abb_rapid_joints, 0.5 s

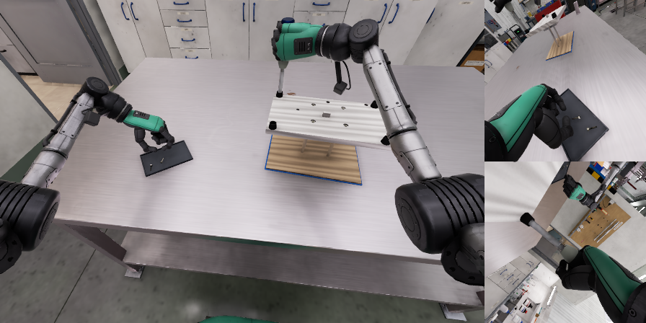R joints 68 7 -21 60 78 -52 -144, 770 -16 285, 94 32 -9, -34 93 -16, 0, tips 35 64 103, 20 39 66, 6 37 66, -10 33 61, -22 32 59. L joints 57 33 -18 51 76 -96 -72, 571 319 35, -16 -9 -98, -32 95 -3, 4, tips 17 -33 107, 18 -61 108, 6 -43 74, -10 -41 66, -21 -39 60. Torso joints 206. Base. Head 7 39. Camera 157 10 491, 65 9 -75, 11 -99 -2
T_ROB_R: MoveAbsJ [67.6,6.7,-20.6,59.7,77.7,-52.1,-143.8], vmax, fine, tool0;
T_ROB_R: g_MoveTo 0.0;
T_ROB_R: Set_thumb [34.9,64.1,102.7];
T_ROB_R: Set_index [20.1,38.7,66.2];
T_ROB_R: Set_middle [6.0,37.1,66.3];
T_ROB_R: Set_ring [-9.5,33.5,61.3];
T_ROB_R: Set_little [-22.1,32.1,59.0];
T_ROB_L: MoveAbsJ [57.3,33.3,-18.0,50.6,76.0,-96.1,-72.2], vmax, fine, tool0;
T_ROB_L: g_MoveTo 4.0;
T_ROB_L: Set_thumb [17.3,-33.1,106.6];
T_ROB_L: Set_index [18.2,-60.8,108.2];
T_ROB_L: Set_middle [6.5,-43.4,73.8];
T_ROB_L: Set_ring [-9.9,-40.6,66.1];
T_ROB_L: Set_little [-20.9,-39.1,59.6];
Set_torso [205.7];
Set_base [0.0,0.0,0.0];
Set_head [6.5,39.0];

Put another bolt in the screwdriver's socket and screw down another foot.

T_ROB_R: MoveAbsJ [66.9,6.5,-20.3,59.3,78.3,-51.4,-145.9], vmax, fine, tool0;
T_ROB_R: Set_thumb [34.3,64.7,102.8];
T_ROB_R: Set_index [20.7,45.6,55.9];
T_ROB_R: Set_middle [5.2,45.2,60.4];
T_ROB_R: Set_ring [-10.7,42.6,58.3];
T_ROB_R: Set_little [-22.6,41.9,47.0];
T_ROB_L: MoveAbsJ [57.9,32.7,-18.5,48.7,75.6,-95.8,-73.9], vmax, fine, tool0;
T_ROB_L: g_MoveTo 3.6;
T_ROB_L: Set_index [18.2,-60.7,108.1];
T_ROB_L: Set_middle [6.4,-44.0,73.8];
T_ROB_L: Set_ring [-9.9,-40.8,65.8];
T_ROB_L: Set_little [-20.7,-39.1,59.7];
